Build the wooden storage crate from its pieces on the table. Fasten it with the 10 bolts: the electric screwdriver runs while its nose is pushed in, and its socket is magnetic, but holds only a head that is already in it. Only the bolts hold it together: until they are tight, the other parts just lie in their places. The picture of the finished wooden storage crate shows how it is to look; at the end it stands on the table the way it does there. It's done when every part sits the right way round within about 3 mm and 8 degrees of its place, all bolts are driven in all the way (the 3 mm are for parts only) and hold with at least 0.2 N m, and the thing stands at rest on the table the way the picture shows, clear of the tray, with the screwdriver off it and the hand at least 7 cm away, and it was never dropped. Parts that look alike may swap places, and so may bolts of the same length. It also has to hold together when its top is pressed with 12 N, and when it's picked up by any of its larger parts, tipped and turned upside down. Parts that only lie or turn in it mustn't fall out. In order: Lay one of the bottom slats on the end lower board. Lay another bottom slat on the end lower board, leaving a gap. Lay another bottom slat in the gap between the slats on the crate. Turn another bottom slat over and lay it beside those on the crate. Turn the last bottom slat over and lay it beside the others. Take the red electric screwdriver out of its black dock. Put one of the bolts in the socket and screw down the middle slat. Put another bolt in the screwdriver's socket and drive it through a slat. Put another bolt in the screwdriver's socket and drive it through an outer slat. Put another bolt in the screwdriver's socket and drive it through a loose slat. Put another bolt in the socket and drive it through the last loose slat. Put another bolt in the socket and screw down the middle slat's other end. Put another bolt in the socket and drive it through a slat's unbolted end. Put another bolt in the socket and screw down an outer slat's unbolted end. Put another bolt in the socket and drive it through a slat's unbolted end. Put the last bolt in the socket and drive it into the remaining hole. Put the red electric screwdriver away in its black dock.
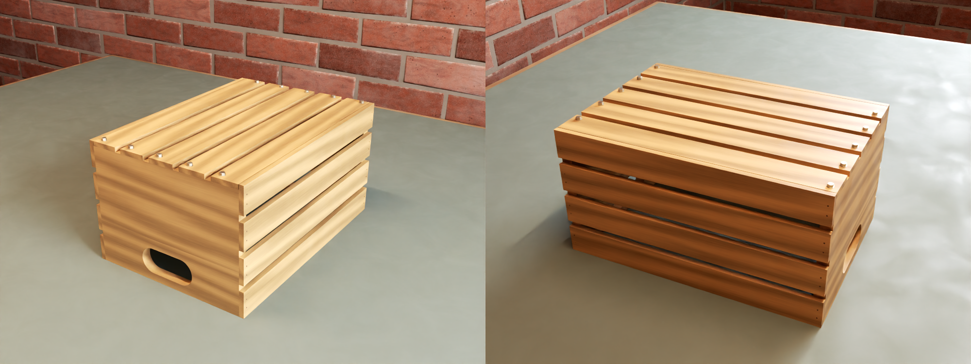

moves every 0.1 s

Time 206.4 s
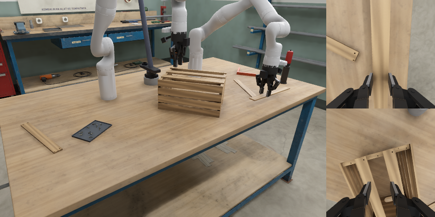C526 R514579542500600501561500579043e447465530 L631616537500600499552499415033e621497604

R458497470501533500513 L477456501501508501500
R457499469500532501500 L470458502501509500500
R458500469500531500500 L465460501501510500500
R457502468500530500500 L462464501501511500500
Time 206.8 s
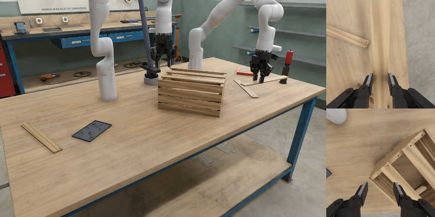C526 R496579529501600501590499543056e431460540 L618598538500600500540500408033e613487609

R457503468500529500500 L460468501501511500500
R457504468500528501500 L458471500500510501500
R457506469500528500500 L457472501500510501500
R457507470500528500500 L457473501500510500500
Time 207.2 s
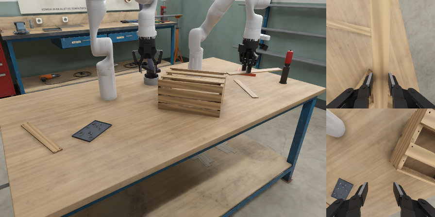C526 R477581516501600501600499502056e422458549 L600585539500600500525500403033e604479612

R457508471500528500500 L454475501501510500500
R457508472500527501500 L453478501501509500500
R458507471500527501500 L453480501500509500500
R459506470500527500500 L452481501500510500500
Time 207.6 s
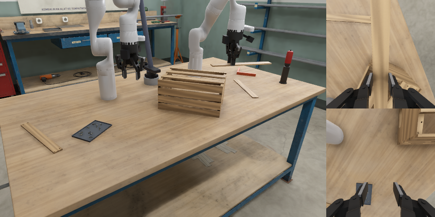C526 R460584504501600501592499461056e420457552 L580576539500600500511500401033e595474613

R460507469500527500500 L452482502500510501500
R459509470500527501500 L452484501501510501500
R458510470499527501500 L452487501501510500500
R457511470499527500500 L450491500500510500500
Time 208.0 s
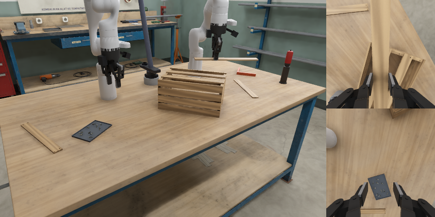C526 R442588491501600500570499428056e419458547 L559570540500600501496501400033e587472612

R456511469499527500500 L449493500500510500500e486501488
R456511470500527501500 L449498500500511500500
R457512471500527501500 L449504500500511500500
R457513472500527501500 L453511500500511500500
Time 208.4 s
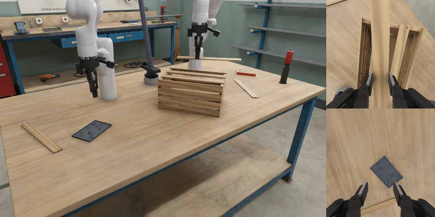C526 R423593478501600500535500406056e416460537 L537570540500600500480500402033e580473605

R458514472499528500500 L459516501500511500500
R458515471499529500500 L468521501500509501500
R458516472500529501500 L477524500500506501500
R459516471500529501500 L486524500499503501500
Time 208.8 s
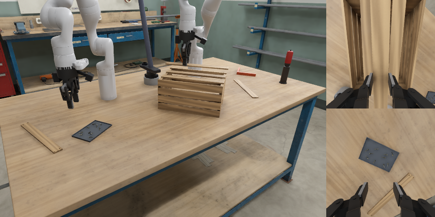C526 R405599466501600500493500400056e411464523 L525579540500600501469501405033e575476597

R462517469499530500500 L492523500499502500500
R464518471499529500500 L497519500
R466518475500528501500 L499515501
R470517479500525501500 L500509501
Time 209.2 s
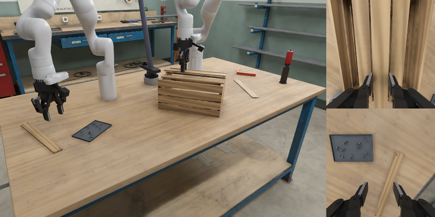C526 R390607454501600500452500412056e407472509 L523587541500600500468500405033e574478594

R475517482499520500500 L500504500
R479517486499515500500
R484516489499510500500
R490514493499506501500
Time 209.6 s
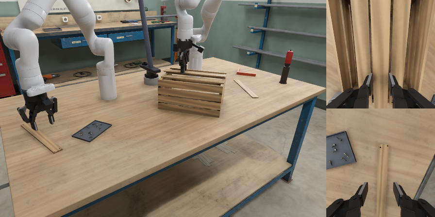C526 R381614449501600499435500424056e403478500 L524587541500600500468500405033e574478594

R495513496
R498509499500501500500
hold
hold
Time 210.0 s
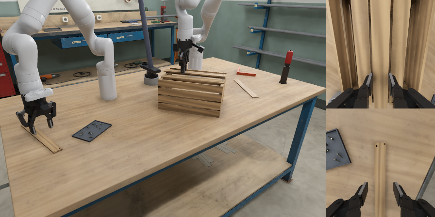C526 R380617448500600499434500425056e401480498 L524587541500600500468500405033e574478594

hold
hold
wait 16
L500503500
L499507500
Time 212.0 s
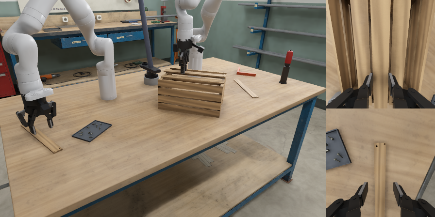C526 R380617448500600499434500425056e402480498 L524588541500600500468500405033e574479594

L499508500
L499505500
L500503500
L501503500
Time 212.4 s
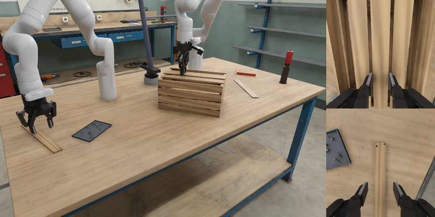C526 R380617448500600499434500425056e402480498 L523590541500600500468500405033e574479593

L501502500
hold
hold
L500500500
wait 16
L500500500500500500515
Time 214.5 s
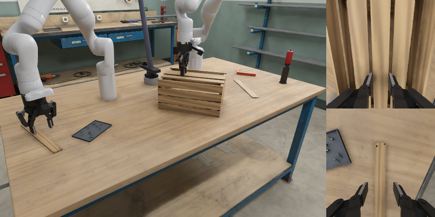C526 R380617448500600499434500425056e402480498 L523591541500600500468500405033e574480592

L500500500500500500510
hold
hold
hold
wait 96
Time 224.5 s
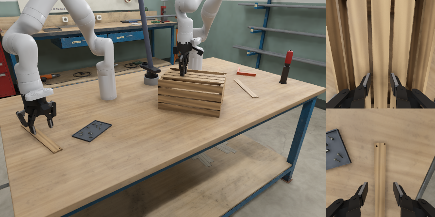C526 R380617448500600499434500425056e402480498 L523591541500600500468500405043e574480592

R500501500500500500492
R500508500
R500516501
R500521503
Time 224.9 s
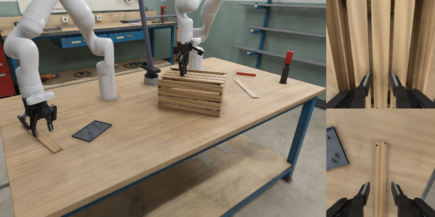C526 R380621448500600499434500425048e401482496 L523591541500600500468500405043e574479592

R500520502499501500500
R500518502
R500513501
R500509500
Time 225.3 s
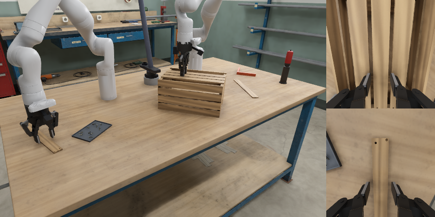C526 R380628449501600499433500426048e399485492 L523591541500600500468500405043e574479592

R501506500
hold
R500501500
hold
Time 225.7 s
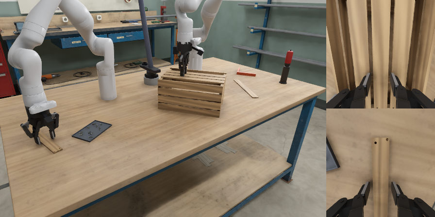C526 R380629449500600499433499426048e399486492 L523591541500600500468500405043e574479592

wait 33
R500500500500500500460
R500500500500500500460
R500500500500500500460
R500500500500500500460
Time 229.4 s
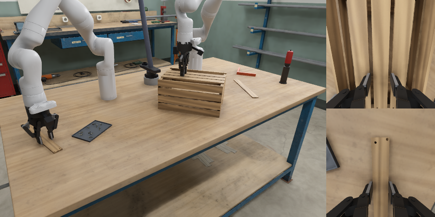C526 R380629449500600499433499426033e399486492 L523591541500600500468500405043e574480592

R500500500501500500490
R500500500500500500490
R500500500500500500490
hold
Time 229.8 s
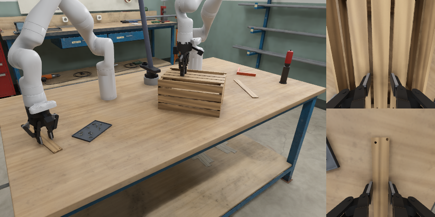C526 R380629449500600499433499426033e399486492 L523591541500600500468500405043e574480592

hold
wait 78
R500498500 L500496500
R500494500 L500487500
R500489500 L503480499501495503500
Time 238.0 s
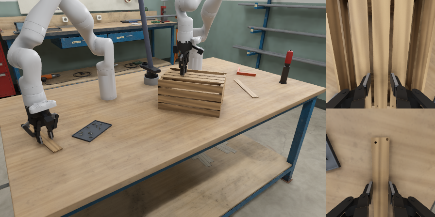C526 R380628449500600499433500426033e399486492 L524588541500600500468500405043e574479593

R500484500 L509479497504483510500
R501476501500502499500 L515483495507473516500
R505465503500506498500 L516486493508469519500
R512457507499512495500 L516489494509468520513
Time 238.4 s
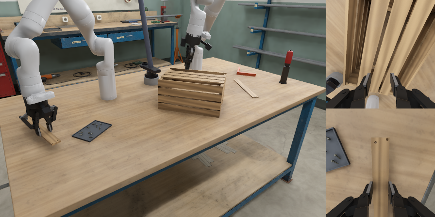C526 R381618450502600499430500429033e401480498 L528581539480598505501505400043e585478599

R523457511499520490500 L518489493510467521500
R530462516500526487500 L519490492510468521500e543511514
R535467518502528485500 L520490491510469521500
R538470519504528485500 L520491492511469522500
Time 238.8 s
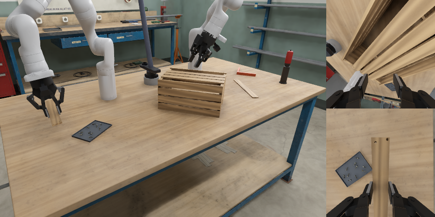C526 R393601455517598495411513456033e404470512 L536576536451587502541525412056e601482605

R540473520507528484500 L521491491511470523500
R542474520509527484500 L522492491512472523500
R542477521511526485500 L521492490512473524500
R542479521512525486500 L521492490512473524500
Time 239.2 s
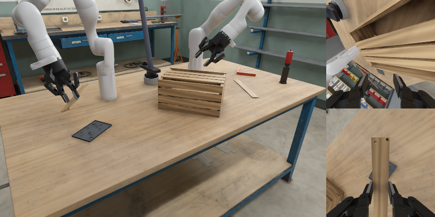C526 R408591463534594495406533492033e407465522 L543573532430571491559551438056e617488612

R543483522514523486500 L522492490511475525500
R542484522515522486500 L522491489511476525500
R542485522516521487500 L521492490511478526500
R542486523517519488500 L520491490510479527500
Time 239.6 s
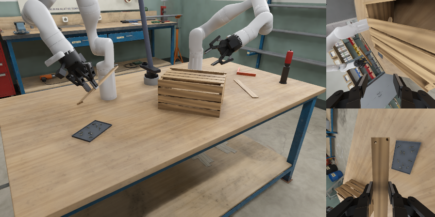C526 R425584472550586499418548532033e410463527 L552569528416546472553580471056e632498620

R541486523518518489500 L521494489509480527500
R540486522519517490500 L519494488508482527500
R541487522520516490500 L516494488507484528500
R540488522521515491500 L512496488505487525500
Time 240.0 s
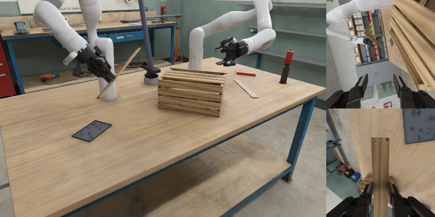C526 R445577482565576506441545568033e413462530 L561565522414513450517598496056e646516628

R538488521522514492500 L506499489503491517500
R538489522522514492500 L501500492502495510500
R540490523523513493500
R540491523524512494500
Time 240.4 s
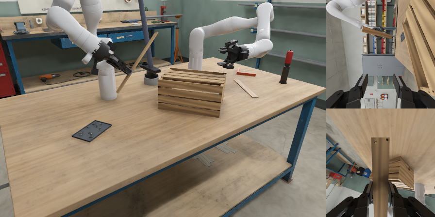C526 R460573490574566514460527588033e416462529 L563565518418500443500600501056e652527629

R540491523525511494500
R540492523526510495500
R540492523527509496500
R539493522528508497500
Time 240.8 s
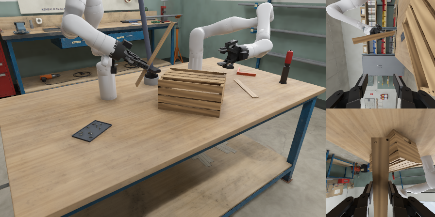C526 R479569501582551525477489597033e420463525 L563565519418500443500600500056e652527629

R539494522529507498500
R540495522530506499500
R541494522530505500500
R539495522530504500500
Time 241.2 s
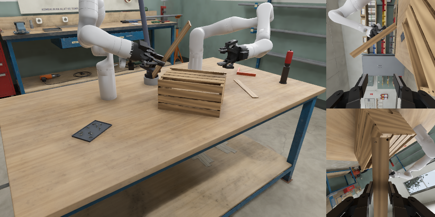C526 R497566511586536537485448584033e426467516 L563565519418500443500600500056e652527629

R538496522531503501500
R537496522531502502500
R536496522531501504500
R536497521531500504500
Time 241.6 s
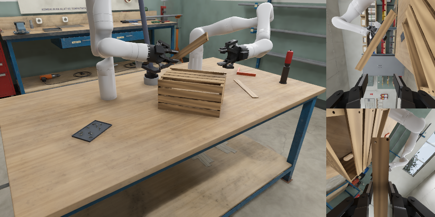C526 R513565520586519547490415552033e435474506 L563565519418500443500600500056e652527629

R535497520530499505500
R532498519528498505500
R530499518523497504500
R527501516518497503500
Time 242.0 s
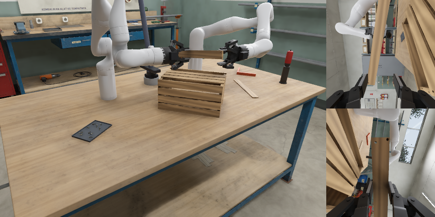C526 R527563528583504555496401514033e447483497 L563565519418500443500600500056e652527629

R523501514513498503500
R519502511508499502500
R514503509504500501500
R509503507
